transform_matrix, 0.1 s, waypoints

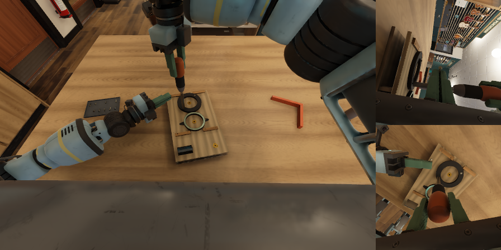R 554 36 225, -6 -8 -100, 86 -51 -1, 37. L 560 85 93, 62 -78 0, 0 0 100, 2. Base. Camera 199 1 483, 51 1 -86, 1 -100 0
right matrix: 0.507 0.860 -0.061 0.554 0.857 -0.510 -0.076 0.036 -0.096 -0.014 -0.995 0.225; gripper: 0.037
left matrix: 0.783 0.000 0.622 0.560 0.622 -0.004 -0.783 0.085 0.002 1.000 -0.003 0.093; gripper: 0.002
base: 0.000 0.000 0.000

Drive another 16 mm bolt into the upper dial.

right matrix: 0.507 0.860 -0.057 0.553 0.858 -0.510 -0.062 0.035 -0.083 -0.017 -0.996 0.222; gripper: 0.000
left matrix: 0.784 -0.001 0.620 0.561 0.620 -0.007 -0.784 0.086 0.005 1.000 -0.005 0.093; gripper: 0.000
